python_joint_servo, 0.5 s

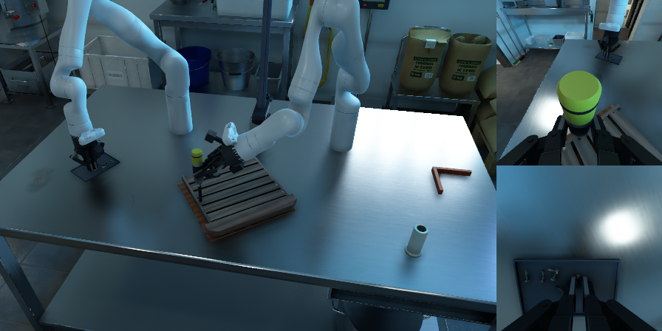R joints -51 41 -24 114 31 31 67, 392 -557 28, 0 -1 -100, 88 -47 0, 8. L joints 20 42 -4 103 -87 44 -44, 513 -98 165, 8 -81 -58, -100 -9 -1, 31. Camera 1415 218 914, -78 -15 -61, -19 98 0
right.servo_j([-0.887, 0.717, -0.414, 1.993, 0.549, 0.543, 1.166])
right.gripper.move(0.008)
left.servo_j([0.347, 0.734, -0.068, 1.794, -1.524, 0.765, -0.774])
left.gripper.move(0.031)

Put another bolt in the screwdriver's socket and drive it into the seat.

right.servo_j([-0.886, 0.720, -0.413, 1.992, 0.551, 0.540, 1.166])
right.gripper.move(0.003)
left.servo_j([0.351, 0.745, -0.065, 1.794, -1.522, 0.757, -0.775])
left.gripper.move(0.000)
